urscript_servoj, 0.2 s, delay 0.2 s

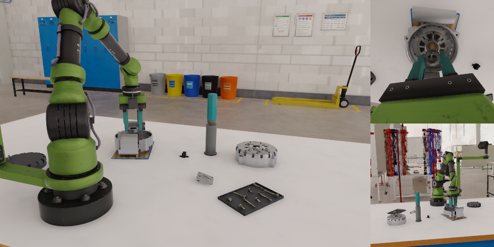R joints -36 27 -33 107 2 60 124, 399 65 91, 0 0 -100, 56 -83 0, 39. Camera -504 -452 383, 91 31 -26, 33 -94 1
servoj([-0.6204, 0.4745, -0.5674, 1.8594, 0.0313, 1.0528, 2.1658])
rq_move(148)

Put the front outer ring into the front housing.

servoj([-0.5648, 0.4920, -0.5132, 1.9641, 0.2254, 0.8083, 2.1403])
rq_move(175)
